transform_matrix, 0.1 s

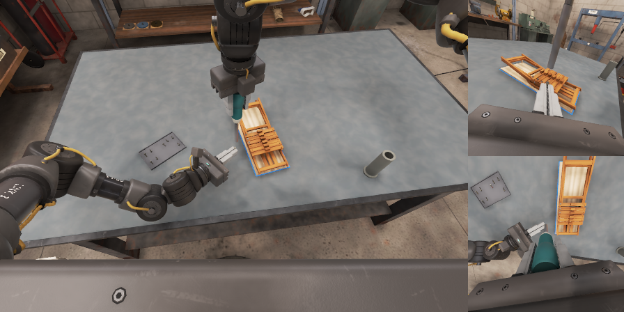R 517 -8 271, 1 1 -100, 51 -86 0, 35. L 505 4 84, 70 -69 -18, -71 -71 0, 2. Base. Head 0 58. Camera 119 1 676, 53 0 -85, 0 -100 0
right matrix: 0.862 0.506 0.012 0.517 0.506 -0.863 0.005 -0.008 0.013 0.002 -1.000 0.271; gripper: 0.035
left matrix: 0.126 -0.705 0.698 0.505 -0.127 -0.709 -0.694 0.004 0.984 -0.001 -0.179 0.084; gripper: 0.002
base: 0.000 0.000 0.000
head: -0.002 1.012

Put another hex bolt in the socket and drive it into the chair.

right matrix: 0.867 0.498 0.012 0.511 0.498 -0.867 0.005 -0.004 0.012 0.002 -1.000 0.263; gripper: 0.000
left matrix: 0.127 -0.706 0.697 0.505 -0.127 -0.709 -0.694 0.003 0.984 -0.001 -0.180 0.083; gripper: 0.000
